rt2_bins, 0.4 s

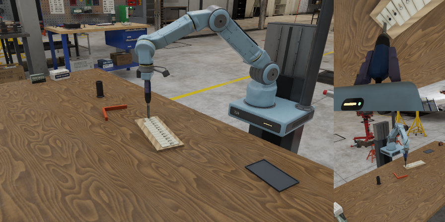R 630 -233 166, 0 0 -100, 71 71 0, 28. Base. Camera 1269 695 551, -58 -71 -40, -78 63 0

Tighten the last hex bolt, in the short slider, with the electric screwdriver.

0 128 128 125 128 128 128 255 128 128 128
